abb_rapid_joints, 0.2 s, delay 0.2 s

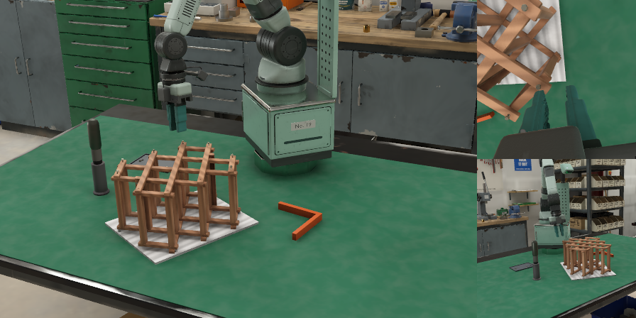R joints -10 24 7 127 9 27 -15, 359 103 214, 2 13 -99, 39 -91 -12, 23. Camera 739 1894 896, -27 -88 -40, -95 31 -3
MoveAbsJ [-10.0,23.8,7.3,127.1,9.5,27.1,-15.0], vmax, fine, tool0;
g_MoveTo 22.8;

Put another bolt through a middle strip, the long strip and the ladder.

MoveAbsJ [-12.8,25.7,0.8,123.2,10.8,32.8,-1.8], vmax, fine, tool0;
g_MoveTo 25.6;
